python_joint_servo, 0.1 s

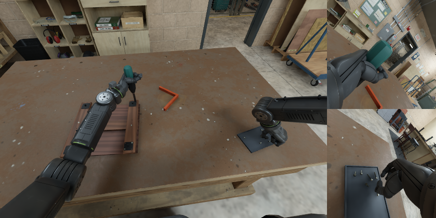R joints 101 64 -143 94 73 -80 155, 391 -506 23, 0 0 -100, -49 -87 0, 4, tips 15 27 91, 15 52 91, 5 36 63, -8 34 56, -18 33 50. L joints 39 9 -26 62 108 -20 3, 701 22 190, 26 -97 2, -96 -26 -7, 0, tips 13 -38 97, 19 -20 92, 6 -34 63, -8 -32 62, -19 -31 60. Torso joints 691. Base. Camera 129 -12 599, 65 -8 -76, -12 -99 0
right.servo_j([1.769, 1.125, -2.496, 1.633, 1.269, -1.388, 2.701])
right.gripper.move(0.004)
right.move_thumb(0.015, 0.027, 0.091)
right.move_index(0.015, 0.052, 0.091)
right.move_middle(0.005, 0.036, 0.063)
right.move_ring(-0.008, 0.034, 0.056)
right.move_little(-0.018, 0.033, 0.050)
left.servo_j([0.673, 0.164, -0.455, 1.090, 1.891, -0.351, 0.060])
left.gripper.move(0.000)
left.move_thumb(0.013, -0.038, 0.097)
left.move_index(0.019, -0.020, 0.092)
left.move_middle(0.006, -0.034, 0.063)
left.move_ring(-0.008, -0.032, 0.062)
left.move_little(-0.019, -0.031, 0.060)
torso.move(0.691)
base.move(0.000, 0.000, 0.000)

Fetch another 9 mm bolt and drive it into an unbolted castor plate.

right.servo_j([1.770, 1.125, -2.496, 1.633, 1.270, -1.389, 2.701])
right.move_thumb(0.015, 0.028, 0.091)
right.move_index(0.015, 0.051, 0.091)
right.move_middle(0.005, 0.036, 0.062)
right.move_ring(-0.008, 0.034, 0.055)
right.move_little(-0.017, 0.033, 0.049)
left.servo_j([0.658, 0.159, -0.441, 1.095, 1.899, -0.358, 0.039])
left.move_thumb(0.021, -0.054, 0.091)
left.move_index(0.022, -0.003, 0.075)
left.move_middle(0.006, -0.034, 0.059)
left.move_ring(-0.009, -0.034, 0.055)
left.move_little(-0.018, -0.033, 0.050)
